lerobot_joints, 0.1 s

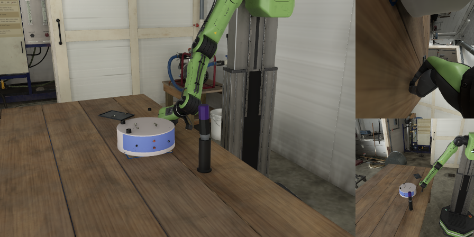R joints 1 32 42 -99 79, 103 -508 14, -72 32 -62, -42 -91 1, 5, tips 16 33 124, 16 61 125, 7 45 63, -10 43 56. Torso joints 841. Base. Camera 1504 -913 508, -91 29 -31, 30 95 -1
{"j1.pos": 1.1, "j2.pos": 32.0, "j3.pos": 42.4, "j4.pos": -98.5, "j5.pos": 78.9, "grip.pos": 5, "thumb_x.pos": 16.3, "thumb_y.pos": 33.1, "thumb_z.pos": 123.8, "index_x.pos": 16.2, "index_y.pos": 60.6, "index_z.pos": 125.3, "middle_x.pos": 6.7, "middle_y.pos": 44.8, "middle_z.pos": 62.9, "ring_x.pos": -10.1, "ring_y.pos": 42.8, "ring_z.pos": 55.7, "t1.pos": 840.6, "forward.pos": 0.0, "left.pos": 0.0, "turn_left.pos": 0.0}

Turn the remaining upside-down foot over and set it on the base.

{"j1.pos": -5.0, "j2.pos": 32.2, "j3.pos": 53.3, "j4.pos": -100.6, "j5.pos": 84.1, "grip.pos": 0, "thumb_x.pos": 17.2, "thumb_y.pos": 42.9, "thumb_z.pos": 121.7, "index_x.pos": 17.5, "index_y.pos": 50.6, "index_z.pos": 122.2, "middle_x.pos": 6.6, "middle_y.pos": 44.3, "middle_z.pos": 63.2, "ring_x.pos": -10.1, "ring_y.pos": 42.7, "ring_z.pos": 55.8, "t1.pos": 840.7, "forward.pos": 0.0, "left.pos": 0.0, "turn_left.pos": 0.0}
